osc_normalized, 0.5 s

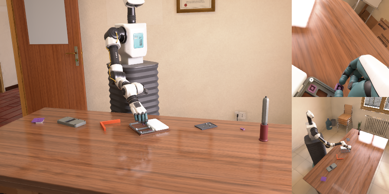R 604 -348 58, 11 7 -99, 98 -18 9, 4, tips 17 32 107, 18 59 108, 6 44 69, -10 41 61, -21 41 55. Base. Camera 1988 -1290 653, -79 55 -25, 58 81 -4

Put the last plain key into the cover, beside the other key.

[-0.021, -0.032, -0.093, 0.036, -0.016, -0.014, 0.98, 0.000, 0.000, 0.000, 0.000, 0.000, 0.000, 0.000, 0.000, 0.000, 0.000, 0.000, 0.000, 0.000, 0.000, 0.000, 0.000, 0.000, 0.000]
